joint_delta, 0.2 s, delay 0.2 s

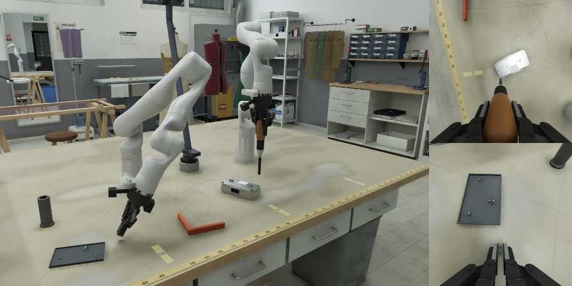R joints 24 54 50 107 -16 38 -84, 457 -529 48, -17 -46 -87, -94 35 0, 8. L joints 43 23 14 81 -6 77 -111, 449 66 287, 0 0 -100, -99 14 0, 36. Camera 1424 -866 599, -78 56 -27, 58 81 0

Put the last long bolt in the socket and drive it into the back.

R242373320507404507717501 L500500500498501502499484
